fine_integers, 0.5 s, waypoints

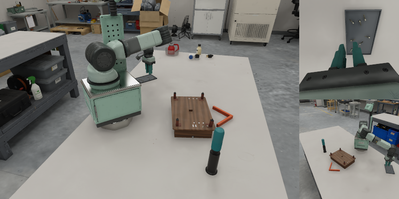R -352 401 73, 0 2 -100, -97 -24 0, 21. Camera 920 -245 697, -76 39 -52, 46 89 -2
-35221,40115,7334,-24676,19220,193,2100

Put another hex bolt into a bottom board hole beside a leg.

-40775,40216,4789,-22007,22379,-20,2100
